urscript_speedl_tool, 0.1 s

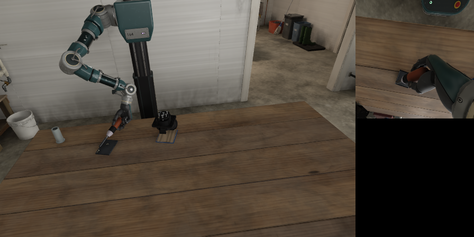R -397 699 1001, -43 30 -85, 14 95 27, 26, tips 16 26 124, 24 67 125, 7 67 126, -10 43 56, -22 42 51. Base. Camera 761, -3 56 83, 100 6 0

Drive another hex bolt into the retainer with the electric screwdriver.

speedl(in_tool([0.003, 0.029, 0.031, 0.03, -0.07, -0.08]), a=5)
rq_move(226)
set_thumb([0.000, 0.000, 0.000])
set_index([0.000, 0.000, 0.000])
set_middle([0.000, 0.000, 0.000])
set_ring([0.000, 0.000, 0.000])
set_little([0.000, 0.000, 0.000])
set_base([0.000, 0.000, 0.00])
